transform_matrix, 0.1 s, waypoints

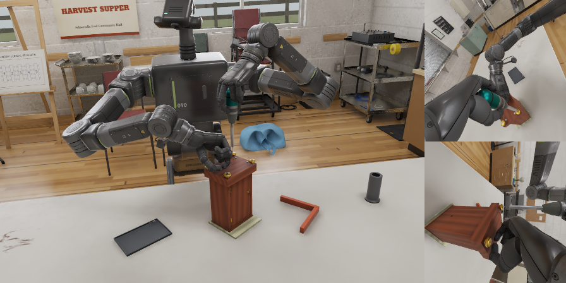R 499 51 199, 58 40 -71, -57 82 0, 0, tips 17 37 106, 19 57 108, 6 44 74, -10 40 66, -21 39 60. L 405 97 353, 2 -3 -100, -50 86 -4, 27, tips 15 -26 124, 24 -68 125, 7 -69 125, -10 -43 56, -22 -42 51. Base. Camera 1331 -71 654, -91 10 -40, 13 99 -5
right matrix: -0.586 -0.570 0.575 0.499 -0.406 0.822 0.400 0.051 -0.701 0.001 -0.713 0.199; gripper: 0.000; thumb: 0.017 0.037 0.106; index: 0.019 0.057 0.108; middle: 0.006 0.044 0.074; ring: -0.010 0.040 0.066; little: -0.021 0.039 0.060
left matrix: -0.865 -0.502 0.022 0.405 -0.502 0.864 -0.032 0.097 -0.003 -0.039 -0.999 0.353; gripper: 0.027; thumb: 0.015 -0.026 0.124; index: 0.024 -0.068 0.125; middle: 0.007 -0.069 0.125; ring: -0.010 -0.043 0.056; little: -0.022 -0.042 0.051
base: 0.000 0.000 0.000

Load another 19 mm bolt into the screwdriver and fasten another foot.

right matrix: -0.582 -0.569 0.581 0.499 -0.405 0.822 0.400 0.051 -0.706 -0.002 -0.709 0.199; thumb: 0.018 0.037 0.106; ring: -0.010 0.041 0.066
left matrix: -0.870 -0.492 0.025 0.405 -0.493 0.869 -0.040 0.098 -0.002 -0.047 -0.999 0.354; gripper: 0.012; thumb: 0.016 -0.040 0.121; index: 0.023 -0.062 0.123; middle: 0.006 -0.061 0.122; ring: -0.011 -0.042 0.056; little: -0.021 -0.042 0.051
